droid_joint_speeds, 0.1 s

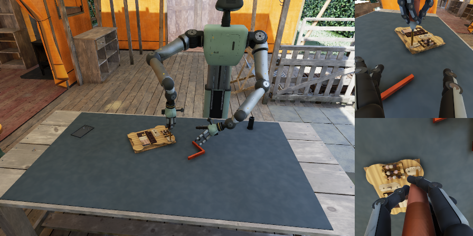R joints 67 51 -87 86 -76 -16 98, 519 -351 143, -1 -6 -100, 90 43 -3, 27, tips 0 -17 144, 23 -5 145, 0 28 148, -23 0 146. L joints 42 10 -72 52 -37 23 109, 516 -157 89, 0 -91 -42, -100 0 0, 126, tips 0 76 145, 23 -102 130, 0 -74 147, -23 -102 129. Torso joints 871. Base. Camera 1805 -147 987, -85 -10 -52, -11 99 0

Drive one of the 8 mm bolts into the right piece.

[-0.04, 0.08, 0.04, -0.01, 0.10, 0.11, -0.10, 0.91, 0.000, 0.000, 0.000, 0.000, 0.000, 0.000, 0.000, 0.011, 0.005, 0.000, 0.012, 0.002, 0.00, 0.00, 0.00, -0.01, 0.00, 0.00, 0.00, 0.00, 0.000, 0.000, 0.000, 0.000, 0.000, 0.000, 0.000, 0.000, 0.000, 0.000, 0.000, 0.000, 0.001, 0.000, 0.000, 0.00]
